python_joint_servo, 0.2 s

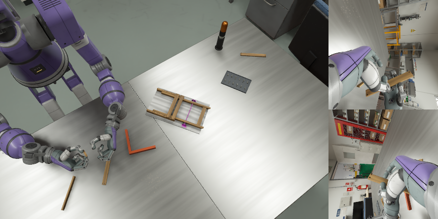R joints 29 21 -21 109 71 -33 75, 493 10 215, 12 97 20, 87 -1 -50, 6, tips 17 33 107, 18 61 107, 6 45 63, -10 43 56. L joints 23 13 -10 99 89 -39 50, 498 29 175, 17 -94 30, -86 0 50, 18, tips 17 -24 106, 17 -70 108, 6 -43 75, -10 -40 66. Torso joints 454. Base. Camera 896 149 1100, -39 23 -89, 55 83 -3
right.servo_j([0.499, 0.366, -0.372, 1.896, 1.236, -0.575, 1.307])
right.gripper.move(0.006)
right.move_thumb(0.017, 0.033, 0.107)
right.move_index(0.018, 0.061, 0.107)
right.move_middle(0.006, 0.045, 0.063)
right.move_ring(-0.010, 0.043, 0.056)
left.servo_j([0.394, 0.228, -0.169, 1.735, 1.549, -0.672, 0.879])
left.gripper.move(0.018)
left.move_thumb(0.017, -0.024, 0.106)
left.move_index(0.017, -0.070, 0.108)
left.move_middle(0.006, -0.043, 0.075)
left.move_ring(-0.010, -0.040, 0.066)
torso.move(0.454)
base.move(0.000, 0.000, 0.000)

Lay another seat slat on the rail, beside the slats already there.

right.servo_j([0.500, 0.367, -0.372, 1.898, 1.232, -0.577, 1.310])
right.gripper.move(0.000)
right.move_thumb(0.018, 0.040, 0.103)
right.move_index(0.020, 0.053, 0.103)
right.move_ring(-0.010, 0.043, 0.057)
left.servo_j([0.399, 0.238, -0.186, 1.740, 1.547, -0.656, 0.891])
left.gripper.move(0.017)
left.move_middle(0.006, -0.043, 0.074)
left.move_ring(-0.010, -0.040, 0.065)
